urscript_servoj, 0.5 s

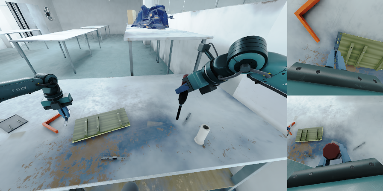R joints 83 63 -58 128 -102 80 39, 457 -195 1068, 59 28 -76, 42 -91 0, 30. L joints 96 43 -110 62 -79 78 32, 575 363 867, 0 0 -100, 26 -97 0, 7. Torso joints 344. Base. Camera 117 -10 1289, 82 -8 -57, -10 -99 0
servoj([1.4447, 1.1035, -1.0185, 2.2315, -1.7868, 1.3949, 0.6753]) # right
rq_move(187) # right
servoj([1.6720, 0.7584, -1.9278, 1.0868, -1.3747, 1.3564, 0.5513]) # left
rq_move(240) # left
set_torso([0.344])
set_base([0.000, 0.000, 0.0000])

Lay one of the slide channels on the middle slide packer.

servoj([1.4455, 1.1051, -1.0171, 2.2322, -1.7849, 1.3953, 0.6749]) # right
rq_move(255) # right
servoj([1.6728, 0.7594, -1.9278, 1.0894, -1.3752, 1.3559, 0.5529]) # left
rq_move(255) # left
set_base([0.000, -0.066, -0.0011])
